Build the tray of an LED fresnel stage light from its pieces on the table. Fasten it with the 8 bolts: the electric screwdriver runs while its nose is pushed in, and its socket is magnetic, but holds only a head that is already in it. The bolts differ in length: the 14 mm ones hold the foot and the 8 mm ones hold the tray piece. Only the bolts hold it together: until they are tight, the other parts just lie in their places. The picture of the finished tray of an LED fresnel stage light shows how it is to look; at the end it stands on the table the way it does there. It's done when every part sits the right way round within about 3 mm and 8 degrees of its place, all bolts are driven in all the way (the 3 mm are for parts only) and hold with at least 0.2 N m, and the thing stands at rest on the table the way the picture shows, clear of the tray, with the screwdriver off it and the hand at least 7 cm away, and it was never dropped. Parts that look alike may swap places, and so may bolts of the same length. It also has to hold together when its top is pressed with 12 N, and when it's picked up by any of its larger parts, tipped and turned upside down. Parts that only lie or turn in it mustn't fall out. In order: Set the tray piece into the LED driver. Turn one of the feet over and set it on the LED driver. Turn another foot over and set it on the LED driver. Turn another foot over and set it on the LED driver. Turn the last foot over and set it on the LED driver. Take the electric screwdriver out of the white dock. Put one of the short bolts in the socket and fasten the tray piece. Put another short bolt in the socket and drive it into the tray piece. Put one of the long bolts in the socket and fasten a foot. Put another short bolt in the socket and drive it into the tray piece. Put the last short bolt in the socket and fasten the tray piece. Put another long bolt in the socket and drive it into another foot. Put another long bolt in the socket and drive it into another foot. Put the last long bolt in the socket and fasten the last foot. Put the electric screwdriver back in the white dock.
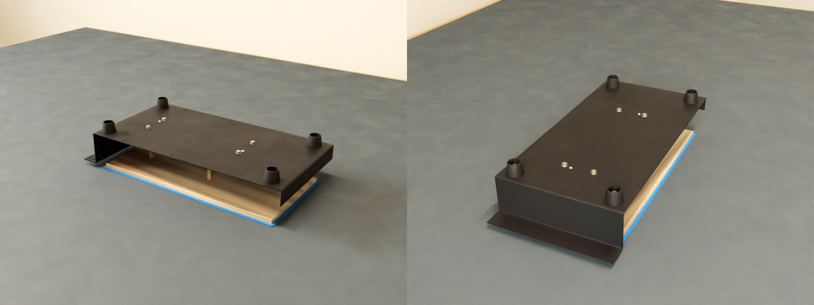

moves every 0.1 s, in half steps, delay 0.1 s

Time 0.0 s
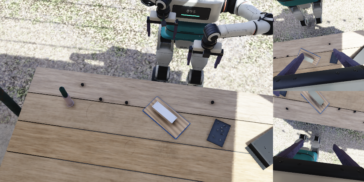C563 R523831502501600499401502517128e461752545 L572827453500600500599500485128e643776475

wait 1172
L504500496499496503496
L521500478492486511500
L539500458485472519489
L557498440482462527500
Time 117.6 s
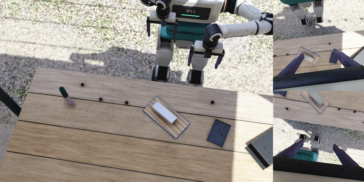C563 R523831502501600499401502517128e460752545 L575827450495600496600505492128e652778476

L565496429481456534484
L569496427481454539500
L571496428485454541493
L571494428488456544500e591548557
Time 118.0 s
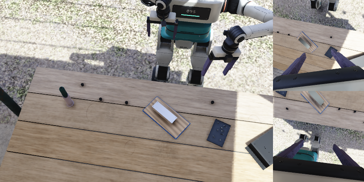C563 R523831502501600499401502517128e460752545 L590826435473594477592532522103e675787486

L570494426489458546493
L571494428492460547500
L572492430496462549494
L570490431497464551500
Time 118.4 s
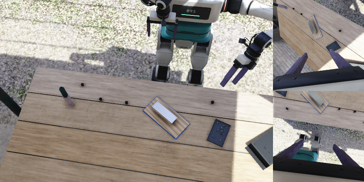C563 R523831503501600499401502517128e460752544 L604825421455581462569559542096e687796495

L569492432497466553493
L572490430501468555500
L575488431504472556493
L571492435504476556500
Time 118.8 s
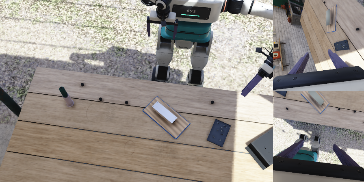C563 R523831503501600499401502517128e460752544 L620823406438558447528579555083e695805506

L563498439505478558494
L554508444506480560500
L548514449507482559493
L540524455510482555500
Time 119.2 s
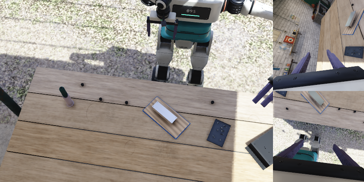C563 R523831503501600498401502517128e460752545 L635823393428531438482579559070e697811508

L534534461515476548494
L527548464522464534500
L520558470530454523494
L513566478530452519500
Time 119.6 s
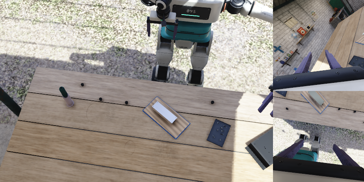C563 R523831502501600499401502517128e460752544 L644833383437515424442557559051e697816509

L508568485527452518494
L501576488523450520500
L496580491520446521494e484482468
L495594494519444524500
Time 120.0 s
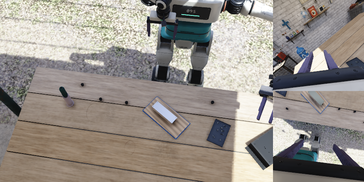C563 R523831503501600499401501517128e461751544 L644849380465523409416535541039e695812506

L496602496517444525493e462518438
Re499508503 L494596496513442525500
L491594500508442525494e438536421
L490596503505442524500
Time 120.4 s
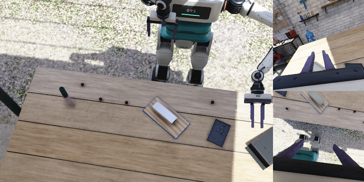C563 R523831502501600499401501517128e461751544 L643867379496530405402517510032e689816495

L492588502500440522494
L495590503498440523500
L498588501494440523497
L503586492494456514500
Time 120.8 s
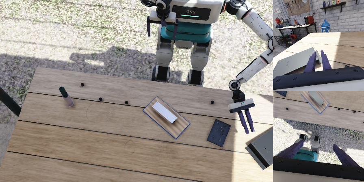C563 R523831502501600498401502517128e461753545 L641888380531533411406498467020e671828480

L506582481496478506500
L512566476499492503500
L513550478
L509528487
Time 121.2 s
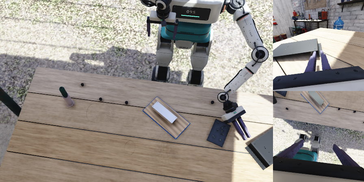C563 R523831502501600498401501517128e461753545 L642905377547533418416490447017e655841475

L504510494500502500503
hold
hold
hold
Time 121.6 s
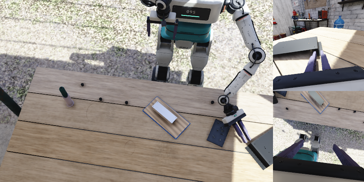C563 R523831503501600498401502517128e461753545 L643909376547533418415490448017e653843475

L500500500500500500495
hold
hold
L500500500500500500505
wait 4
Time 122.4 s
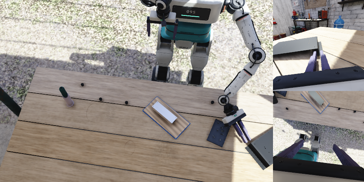C563 R523831502501600499401502517128e461753545 L643909376547533418415490448015e653843475

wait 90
L504500494
L508504485
L512506476503498501500
L517510471
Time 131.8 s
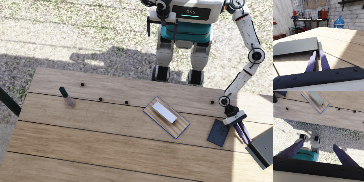C563 R523831502501600499401502517128e461753545 L645910373547534419416490447015e651843475

L520510468500500500503
L520512470
L515510472e470506497
L512508480500500500495
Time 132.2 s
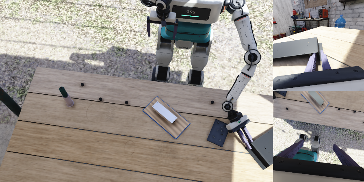C563 R523831502501600498401502517128e461753545 L648912366547534419416490447018e647845474

L507506487
hold
hold
hold
L500498500500500500486
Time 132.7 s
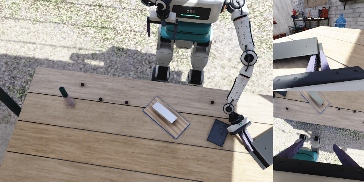C563 R523831502501600499401502517128e460752545 L650913364547534419416491447014e643846474

hold
hold
hold
hold
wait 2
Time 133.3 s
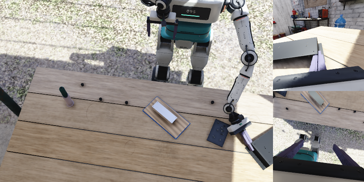C563 R523831502501600499401502517128e460752545 L649913364547534418416490447001e643846474

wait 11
L503490501
L503468501
L493444504502502499500
L472430516503508496500
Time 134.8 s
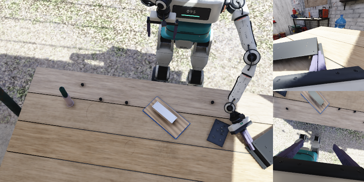C563 R523831502501600499401501517128e460752545 L649907365546535419416489447001e649842473

L450438530503514496500
L433460540503518496500
L423480543504522496500
L420488545504524494500e516484501
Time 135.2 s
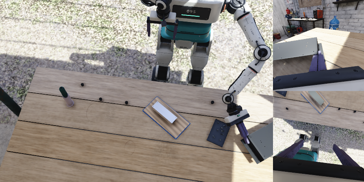C563 R523831502501600499401502517128e460752545 L636899373536538415410490458001e659835475

L418486546502524495500
L419486548502524495500
L417486548504524496500
L417486548502522495500
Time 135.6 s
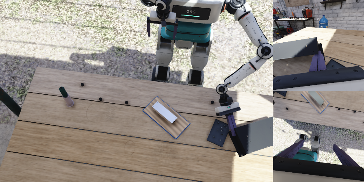C563 R523831502501600499401502517128e460752545 L619897383521540411404492474001e661833475

L417486548500522496500
L415488549502524495500e490492494
L419486548502524495500
L418486550500524496500
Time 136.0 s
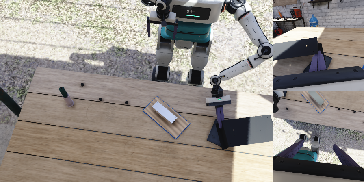C563 R523831502501600499401502517128e460752545 L603895392508541409401493488001e661832475

L419488552500524496500
L418486550497522495500
L418486550497522495500e473498487
L419488552498524496500
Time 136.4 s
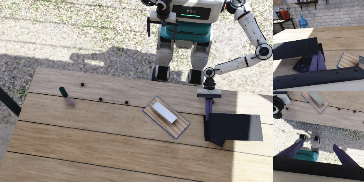C563 R523831502501600499401501517128e460752544 L583892405491542410400494507001e657832473

L421486551498524496500
L421488551496522496500
L418488550496522496500
L421486551496522497500
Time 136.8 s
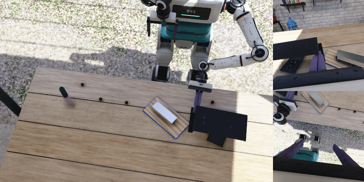C563 R523831502501600499401502517128e461752545 L565890415475541412403494524001e651833471

L421482551496524497500e462496488
L421484551494524496500
L419484552494522496500
L421488553494522496500
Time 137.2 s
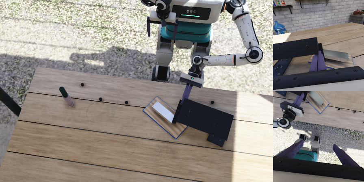C563 R523831502501600499401501517128e461752545 L550887425462540417408495539001e645833469

L422486550492522497500
L424488549492522497500
L422486550492522497500e452496493
L424484554493522499500
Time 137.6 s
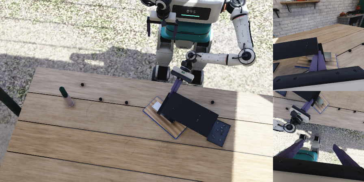C563 R523831502501600499401501517128e461752545 L531885437447538424417496556001e633834467

L427486555491522500500
L430496553491524500500
L440504541491520500500
L462518526
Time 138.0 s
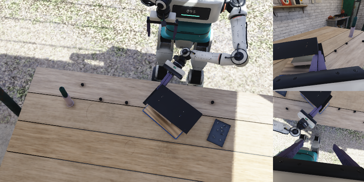C563 R523831502501600499401501517128e461752545 L515884448435534432427498569001e625836468

L482524513495502498500
L496514504496500497500
hold
L500496500495500498500
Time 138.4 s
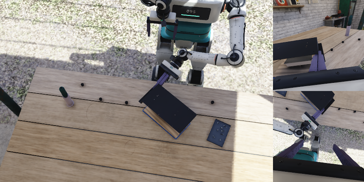C563 R523831502501600499401501517128e461752545 L513888449434535433428498569001e622838469

hold
hold
L502498499493500499500
hold
hold
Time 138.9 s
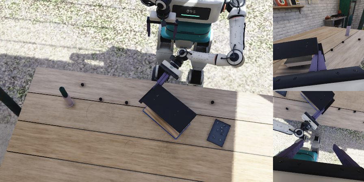C563 R523831502501600499401502517128e460752545 L513888449434534433428499569001e622838469

hold
hold
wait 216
L500504500
L499522498
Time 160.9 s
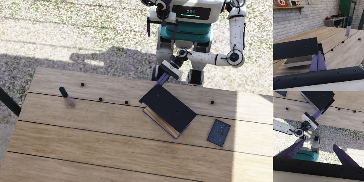C563 R523831502501600499401502517128e460752545 L513888449434534432428499569001e622839469

L496542497496500497500
L496556496e488524511
L496564497
L499570498
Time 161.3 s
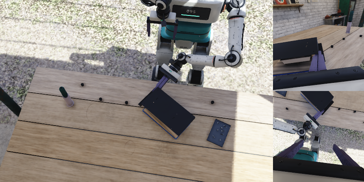C563 R523831502501600499401502517128e460752545 L512901448434534433428499570001e620845472

L500562500
L503538501
L501514502
L500504500
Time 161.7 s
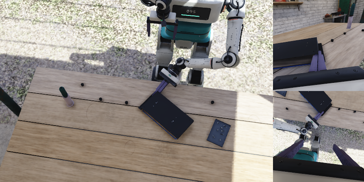C563 R523831502501600499401502517128e460752545 L512910449434534433428499570001e619850474

L500504500496500497500
L500504500
hold
hold
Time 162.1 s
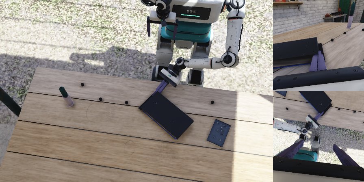C563 R523831502501600499401502517128e460752545 L512911448434534433428499570001e618851475

hold
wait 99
L500500500499500498514
L498502501502500499509
hold
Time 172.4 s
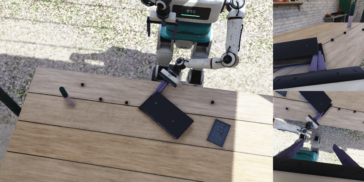C563 R523831503501600499401502517128e460752545 L512911448435534432428499569001e618851475

hold
L501500497
hold
hold
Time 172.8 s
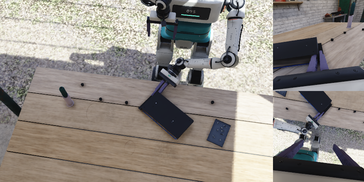C563 R523831502501600499401502517128e460752545 L512911448435535433428499569009e618851475

hold
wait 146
L505498506500500500503
L523490524
L541478542
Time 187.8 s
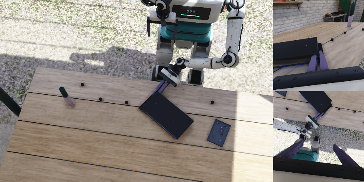C563 R523831502501600499401502517128e460752545 L513910450435535433428499569009e618851475

L551462553e539488489
L555448551503500501500
L557438534509498500500
L563440509520494499503
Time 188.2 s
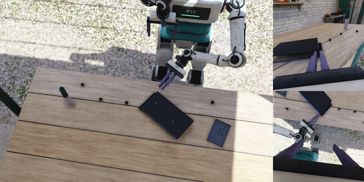C563 R523831502501600499401502517128e460752545 L524901460435536433428498569012e627848473

L578468486538486496500
L591496472553480494503e587432490
L599506466557476494500
L601508465558472491503
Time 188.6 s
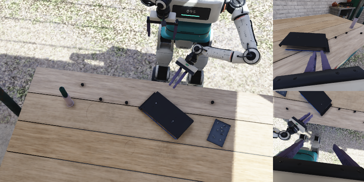C563 R523831502501600499401502517128e460752545 L542896457443557441421481557018e643836470

L603510468557468489500
L604508470555466488503
L605506469551464486500
L605504469549462482500
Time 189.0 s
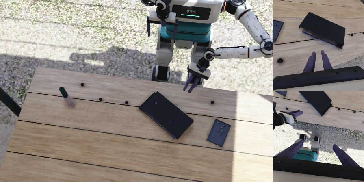C563 R523831503501600499401502517128e460752545 L565897451461582459408469525024e660821472

L606504467547460478500
L605504468545458478505
L600508472543458474500e499476498
Re500500500 L593516476538460474503
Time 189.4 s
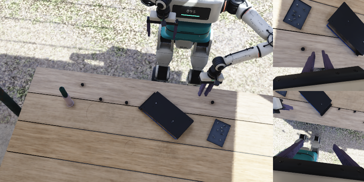C563 R523831503501600499401502517128e460751544 L590898444486598485403484482029e667811475

L577528479529468478500e481500489
L557540485519478484500
L531544491508488489500
L513542500
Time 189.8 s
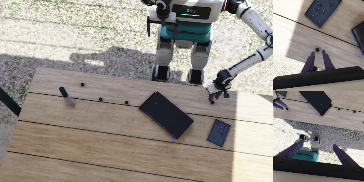C563 R523831503501600499401501517128e460751544 L602906441500600500407500464032e664813473

L503522501
L500506500500500500505
hold
L500500500
